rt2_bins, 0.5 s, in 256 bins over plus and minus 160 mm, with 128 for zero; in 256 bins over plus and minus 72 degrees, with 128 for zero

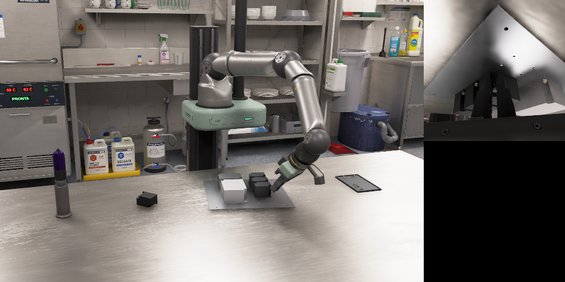R 584 25 49, -50 -31 -81, 53 -85 0, 6. Base. Camera 1755 -597 595, -91 31 -29, 32 95 2

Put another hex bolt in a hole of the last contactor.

0 125 126 111 128 127 128 255 128 128 128
